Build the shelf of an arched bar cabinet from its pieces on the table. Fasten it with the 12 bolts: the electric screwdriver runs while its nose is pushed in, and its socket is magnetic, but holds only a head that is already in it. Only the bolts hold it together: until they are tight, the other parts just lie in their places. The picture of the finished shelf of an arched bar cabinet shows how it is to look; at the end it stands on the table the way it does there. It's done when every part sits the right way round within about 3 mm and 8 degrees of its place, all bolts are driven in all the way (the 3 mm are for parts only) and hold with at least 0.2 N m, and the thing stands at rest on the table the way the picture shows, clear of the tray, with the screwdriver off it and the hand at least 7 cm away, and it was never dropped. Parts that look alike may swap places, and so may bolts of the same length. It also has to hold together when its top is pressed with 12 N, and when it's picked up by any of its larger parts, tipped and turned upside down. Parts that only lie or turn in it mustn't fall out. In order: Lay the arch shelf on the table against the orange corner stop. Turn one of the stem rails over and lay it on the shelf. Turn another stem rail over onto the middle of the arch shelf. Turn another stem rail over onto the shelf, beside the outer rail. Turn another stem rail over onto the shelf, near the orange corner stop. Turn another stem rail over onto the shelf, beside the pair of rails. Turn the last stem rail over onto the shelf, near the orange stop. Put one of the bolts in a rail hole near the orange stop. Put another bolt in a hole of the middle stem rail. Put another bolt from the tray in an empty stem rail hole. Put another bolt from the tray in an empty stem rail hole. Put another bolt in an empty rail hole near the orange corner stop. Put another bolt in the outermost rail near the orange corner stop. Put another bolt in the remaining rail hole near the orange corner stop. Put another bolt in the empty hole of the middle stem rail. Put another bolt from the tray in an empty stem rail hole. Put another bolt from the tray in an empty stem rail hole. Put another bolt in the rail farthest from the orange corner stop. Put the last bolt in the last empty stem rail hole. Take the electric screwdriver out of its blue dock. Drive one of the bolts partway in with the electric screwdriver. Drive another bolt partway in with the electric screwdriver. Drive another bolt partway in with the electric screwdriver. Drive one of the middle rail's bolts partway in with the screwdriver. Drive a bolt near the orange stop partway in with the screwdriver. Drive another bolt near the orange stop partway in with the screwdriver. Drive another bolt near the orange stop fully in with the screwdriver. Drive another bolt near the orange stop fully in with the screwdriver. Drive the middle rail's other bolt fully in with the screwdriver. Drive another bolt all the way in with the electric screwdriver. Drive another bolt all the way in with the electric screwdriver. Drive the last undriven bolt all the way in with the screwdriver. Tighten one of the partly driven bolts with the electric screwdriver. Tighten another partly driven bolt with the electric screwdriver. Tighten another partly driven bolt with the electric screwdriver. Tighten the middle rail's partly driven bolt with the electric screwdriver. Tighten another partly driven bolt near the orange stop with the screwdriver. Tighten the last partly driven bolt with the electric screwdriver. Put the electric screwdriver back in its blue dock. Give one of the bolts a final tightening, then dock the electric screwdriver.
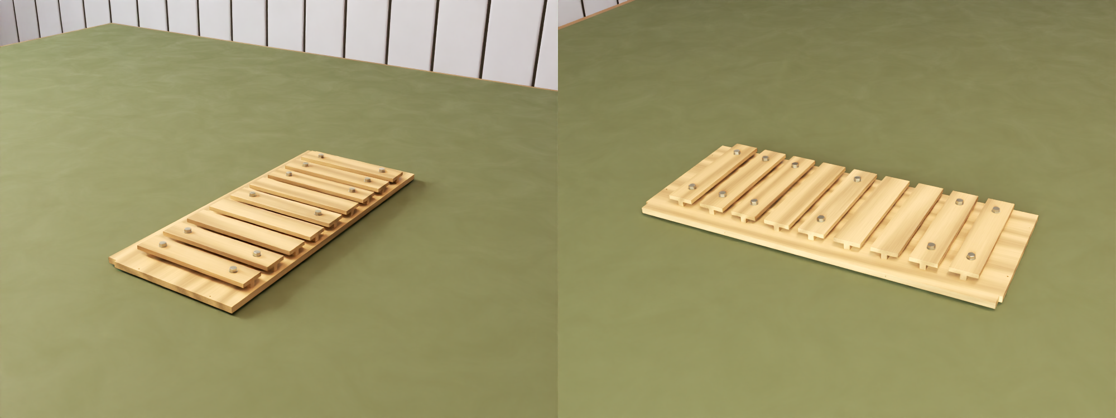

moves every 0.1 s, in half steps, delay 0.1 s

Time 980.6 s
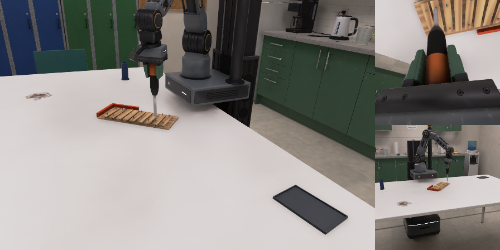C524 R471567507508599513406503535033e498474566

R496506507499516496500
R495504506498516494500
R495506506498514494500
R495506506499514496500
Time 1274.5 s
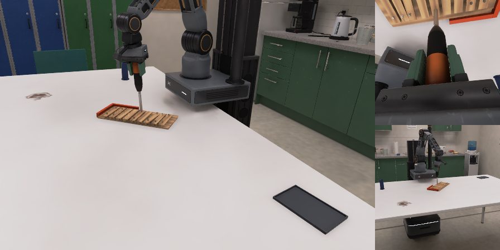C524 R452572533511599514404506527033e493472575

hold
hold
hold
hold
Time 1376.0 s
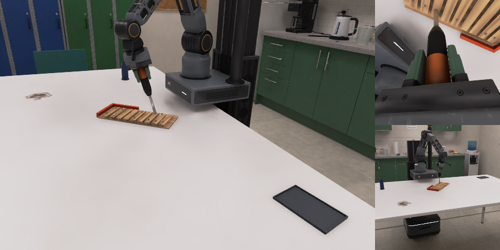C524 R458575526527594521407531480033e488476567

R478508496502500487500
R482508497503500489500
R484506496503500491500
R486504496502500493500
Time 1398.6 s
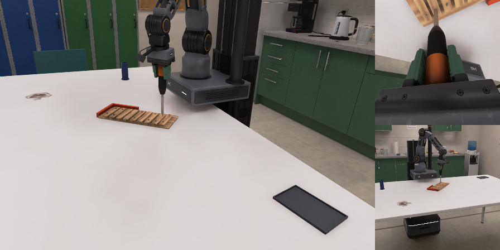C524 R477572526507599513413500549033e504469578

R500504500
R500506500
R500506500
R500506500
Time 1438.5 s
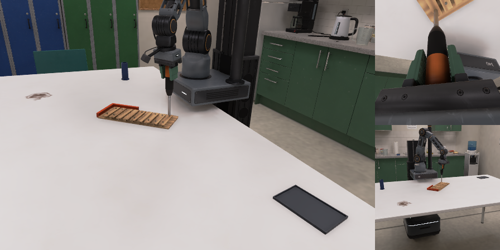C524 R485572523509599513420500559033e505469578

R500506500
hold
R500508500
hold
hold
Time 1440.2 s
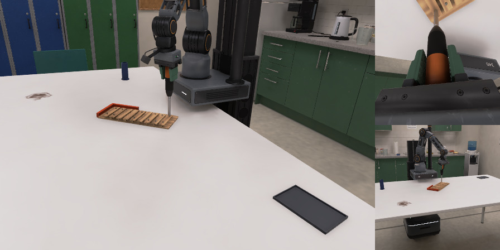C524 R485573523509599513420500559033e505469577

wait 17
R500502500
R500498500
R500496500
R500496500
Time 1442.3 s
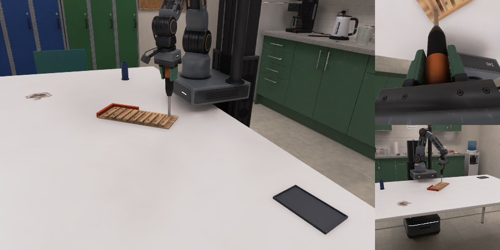C524 R485572523509599513420500559033e505469578

R500494500
hold
hold
hold
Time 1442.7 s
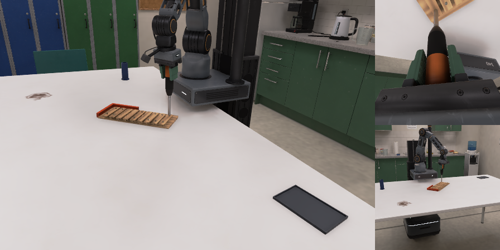C524 R485572523509599513420500559033e505469578

hold
hold
hold
hold
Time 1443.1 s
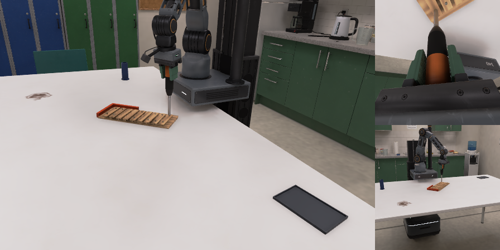C524 R485572523509599512420500559033e505469578

hold
hold
hold
hold
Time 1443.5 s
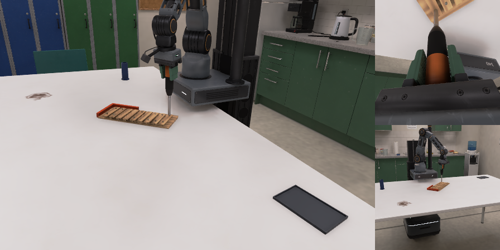C524 R485572523509599512420500559033e505469578

hold
hold
hold
hold
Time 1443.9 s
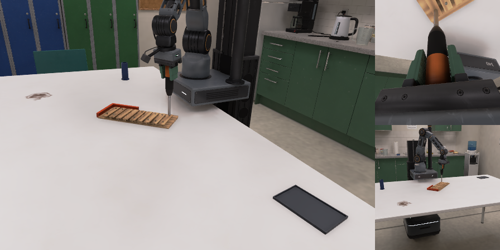C524 R485572523509599512420500559033e505469578

hold
hold
hold
hold
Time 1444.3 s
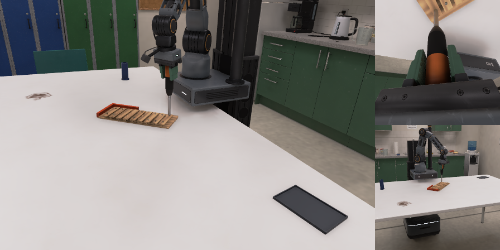C524 R485572523509599512420500559033e505469578

hold
hold
hold
hold
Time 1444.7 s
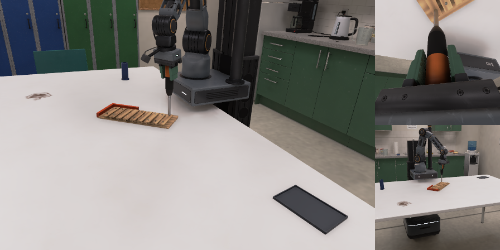C524 R485572523509599512420500559033e505469578

hold
hold
hold
hold
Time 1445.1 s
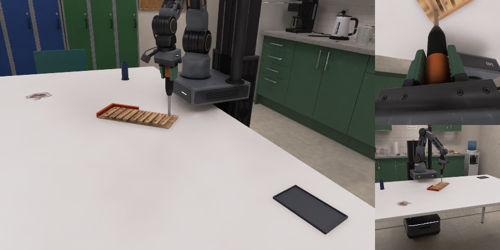C524 R485572523509599512420500559033e505469578

hold
hold
hold
hold
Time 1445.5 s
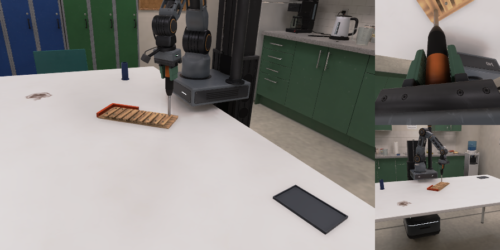C524 R485572523509599512420500559033e505469578

R498498501
hold
R500498500
R502498499
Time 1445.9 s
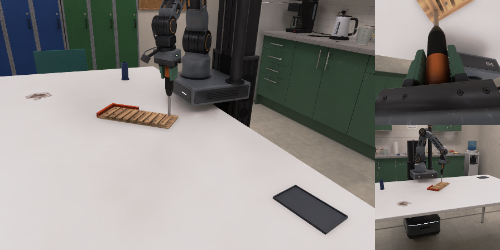C524 R484572523509599512420500559033e505469578

hold
R501498502
hold
hold
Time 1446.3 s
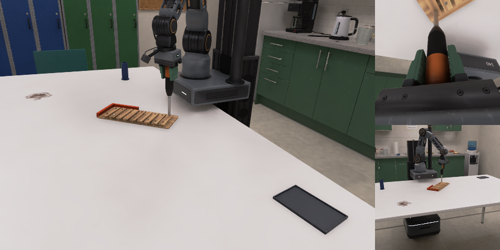C524 R485572524509599512420500559033e505469578

R499498502
hold
R498498501
hold
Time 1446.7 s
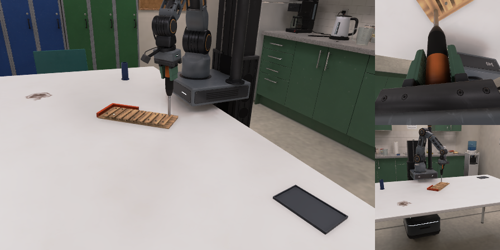C524 R485572524509599512420500559033e505469578

R499496498
hold
hold
R500498500
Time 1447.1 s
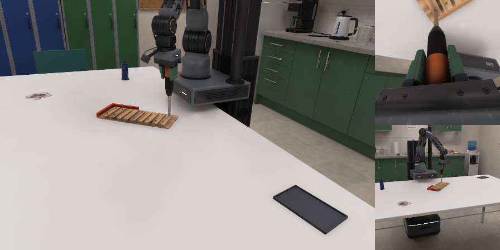C524 R484572524509599513420500559033e505469578

R500500500
hold
R500500500
hold
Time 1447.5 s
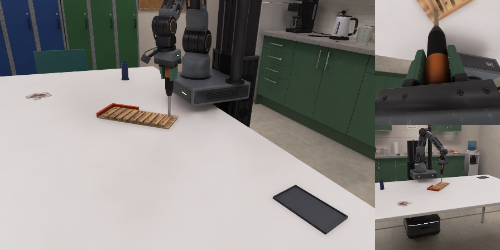C524 R485572524509599513420500559033e505469578

R500500500
hold
R500498500
hold
hold
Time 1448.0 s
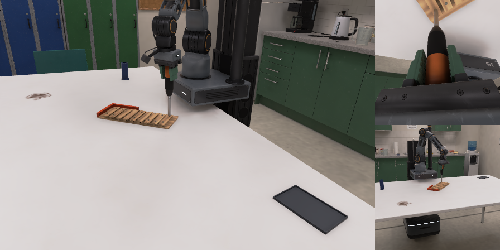C524 R485572523509599513420500559033e505469578

hold
hold
hold
hold
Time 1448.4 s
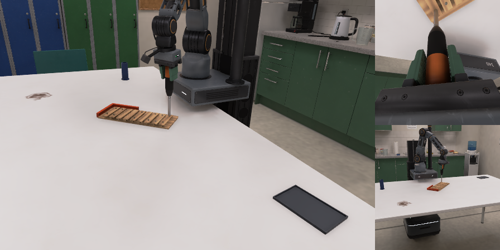C524 R485572523509599513420500559033e505469578

hold
hold
hold
hold
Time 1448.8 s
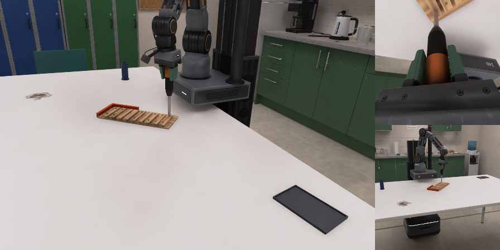C524 R485572523509599513420500559033e505469578

hold
hold
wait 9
R501500502
R501502502
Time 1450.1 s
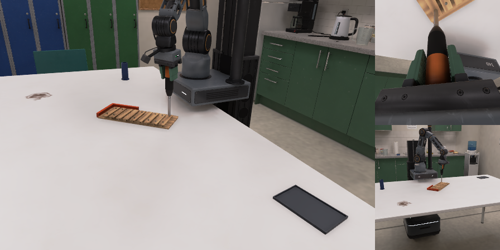C524 R485572523509599513420500559033e505469578

R500504500
R500506500
R500506500
R500506500
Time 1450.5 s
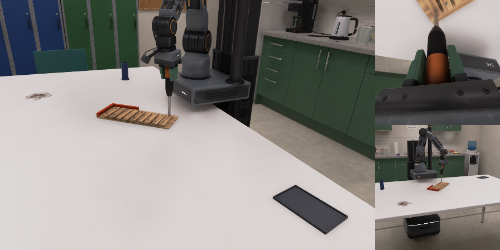C524 R485573524509599512420500559033e505469577

R500508500
hold
hold
hold
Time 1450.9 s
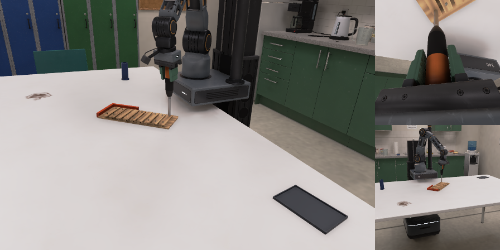C524 R485573523509599513419500559033e505469577

hold
hold
hold
hold
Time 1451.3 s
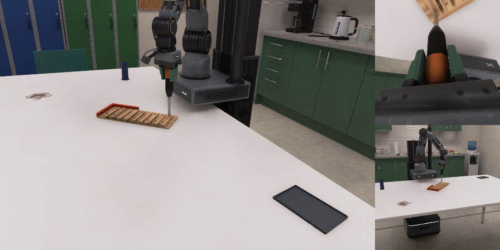C524 R485573523509599513419500559033e505469577

hold
hold
hold
hold
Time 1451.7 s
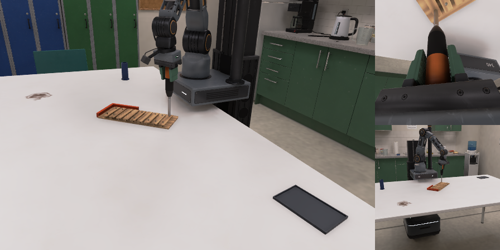C524 R485573523509599513419500559033e505469577

hold
hold
hold
hold
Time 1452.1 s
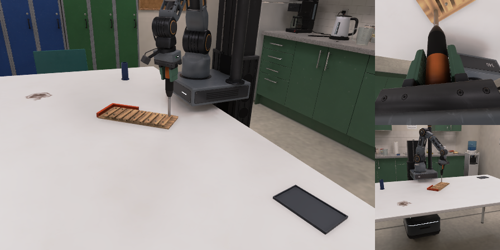C524 R485573523509599513420500559033e505469577

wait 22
R500500500
R498496501
R498496501
R500494500
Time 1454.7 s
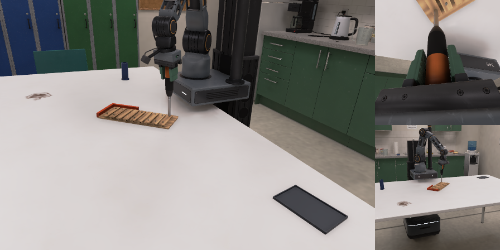C524 R484573524509599513420500559033e505469577

hold
hold
hold
hold
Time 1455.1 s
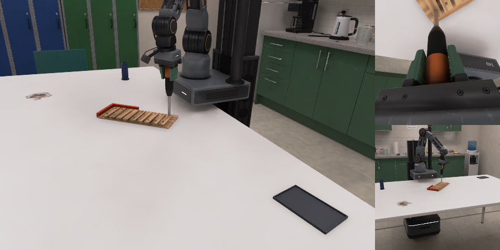C524 R485572523509599513420500559033e505469578

hold
hold
hold
hold
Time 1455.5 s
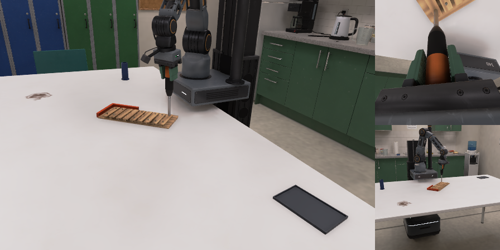C524 R485572523509599512420500559033e505469578

hold
hold
hold
hold
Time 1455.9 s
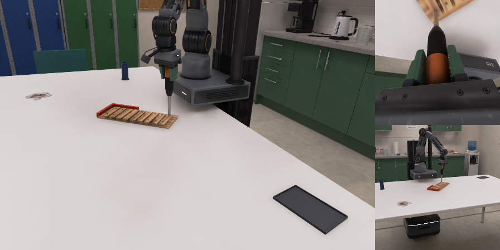C524 R485572523509599512420500559033e505469578

hold
hold
hold
hold
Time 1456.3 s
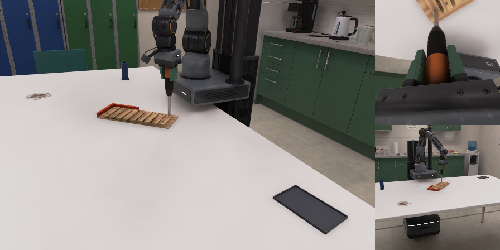C524 R485572523509599512420500559033e505469578

hold
hold
hold
hold
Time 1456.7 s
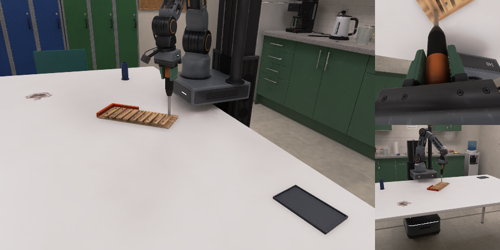C524 R485572523509599512420500559033e505469578

hold
hold
hold
hold
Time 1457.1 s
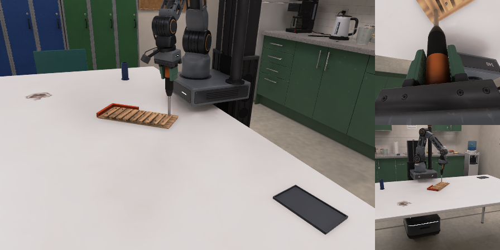C524 R485572523509599512420500559033e505469578

hold
hold
hold
hold
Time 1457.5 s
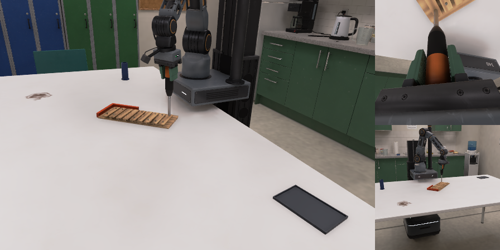C524 R485572523509599512420500559033e505469578

hold
hold
hold
R498498501
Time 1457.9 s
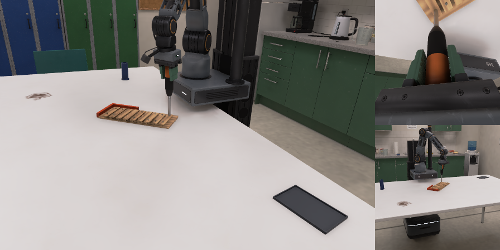C524 R485572523509599512420500559033e505469578

R498498499
R499498498
hold
R502498501
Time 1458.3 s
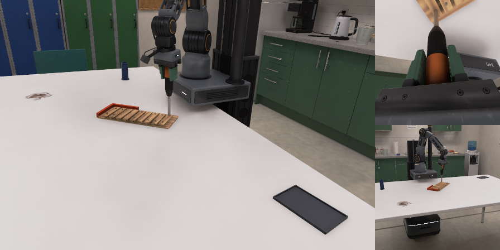C524 R484573523509599513420500559033e505469577

R502498501
R502498501
R501498502
R499498502
